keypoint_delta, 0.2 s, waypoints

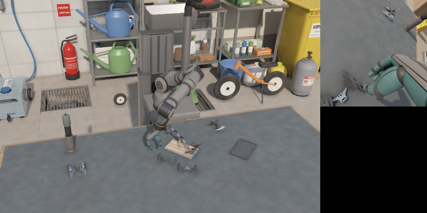R -5 1020 1297, 31 95 0, -95 31 5, 17, tips 13 25 104, 18 54 105, 3 54 105. Base. Camera 1843, 1 52 86, 100 -1 0

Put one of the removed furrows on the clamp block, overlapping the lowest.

R496501501505499499497502501i500500500m500500500 B500500500
